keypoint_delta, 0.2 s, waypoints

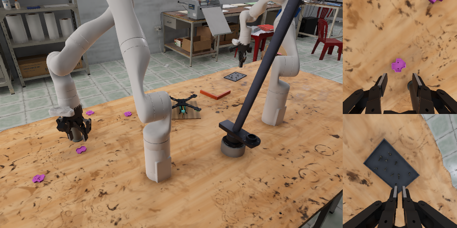R 479 584 1637, 0 100 0, 1 0 100, 8. L -386 599 819, 1 100 0, -99 1 12, 54. Camera 1433, 0 52 86, 100 0 0

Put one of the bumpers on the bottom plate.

R500500500500500496500500505 L500507500504500498495501500
